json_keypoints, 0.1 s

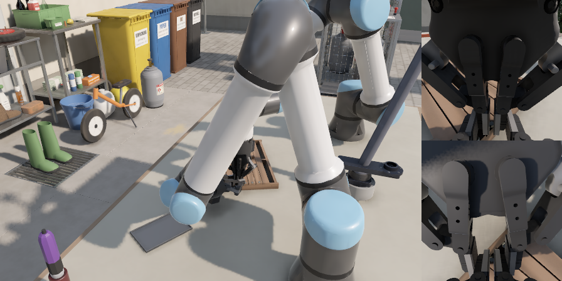R 360 131 812, 2 2 -100, 92 -38 1, 5. L 366 148 807, -32 -88 -34, -94 34 0, 31. Camera 72 1046 1454, 34 -82 -47, -93 -38 -2
{"right": {"points": [357.6, 128.5, 932.0, 348.6, 136.0, 811.9, 371.3, 126.6, 812.1]}, "left": {"points": [404.0, 253.9, 848.4, 342.1, 156.3, 807.4, 389.7, 139.2, 807.4]}}

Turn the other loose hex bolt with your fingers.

{"right": {"points": [355.2, 124.3, 910.0, 347.0, 128.7, 790.0, 365.5, 121.1, 790.1]}, "left": {"points": [405.2, 254.3, 848.4, 357.4, 151.6, 807.7, 376.2, 144.8, 807.6]}}
